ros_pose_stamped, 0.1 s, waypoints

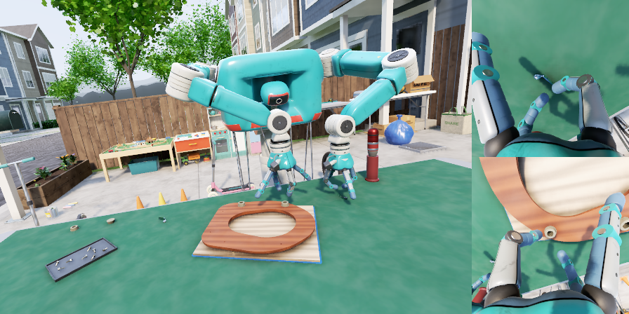R 419 -90 74, 0 2 -100, -97 -26 0, 38, tips 0 -26 123, 92 0 112, 0 25 123, -96 0 108. L 385 115 29, 0 -1 -100, -15 -99 1, 12, tips 0 13 111, 96 0 108, 0 -12 111, -96 0 109. Base. Camera 1107 -313 382, -96 12 -25, 15 98 -12
right_pose: {position: {x: 0.4187, y: -0.0900, z: 0.0740}, orientation: {x: -0.794, y: 0.607, z: 0.006, w: 0.005}}
right_gripper: {position: 0.0378}
right_thumb: {thumb_x: 0.0000, thumb_y: -0.0258, thumb_z: 0.1234}
right_index: {index_x: 0.0923, index_y: 0.0000, index_z: 0.1119}
right_middle: {middle_x: 0.0000, middle_y: 0.0254, middle_z: 0.1230}
right_ring: {ring_x: -0.0960, ring_y: 0.0000, ring_z: 0.1083}
left_pose: {position: {x: 0.3853, y: 0.1154, z: 0.0292}, orientation: {x: 0.997, y: -0.075, z: 0.000, w: 0.004}}
left_gripper: {position: 0.0118}
left_thumb: {thumb_x: 0.0000, thumb_y: 0.0128, thumb_z: 0.1111}
left_index: {index_x: 0.0962, index_y: 0.0000, index_z: 0.1082}
left_middle: {middle_x: 0.0000, middle_y: -0.0124, middle_z: 0.1111}
left_ring: {ring_x: -0.0960, ring_y: 0.0000, ring_z: 0.1088}
base: {forward: 0.0000, left: 0.0000, turn_left: 0.000}

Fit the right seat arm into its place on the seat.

right_pose: {position: {x: 0.4192, y: -0.0904, z: 0.0730}, orientation: {x: -0.795, y: 0.607, z: 0.000, w: 0.004}}
right_thumb: {thumb_x: 0.0000, thumb_y: -0.0260, thumb_z: 0.1235}
right_index: {index_x: 0.0956, index_y: 0.0000, index_z: 0.1088}
right_middle: {middle_x: 0.0000, middle_y: 0.0252, middle_z: 0.1234}
right_ring: {ring_x: -0.0960, ring_y: 0.0000, ring_z: 0.1082}
left_pose: {position: {x: 0.3847, y: 0.1160, z: 0.0015}, orientation: {x: 0.997, y: -0.076, z: 0.001, w: 0.004}}
left_gripper: {position: 0.0113}
left_thumb: {thumb_x: 0.0000, thumb_y: 0.0126, thumb_z: 0.1116}
left_index: {index_x: 0.0965, index_y: 0.0000, index_z: 0.1080}
left_middle: {middle_x: 0.0000, middle_y: -0.0126, middle_z: 0.1113}
left_ring: {ring_x: -0.0952, ring_y: 0.0000, ring_z: 0.1090}
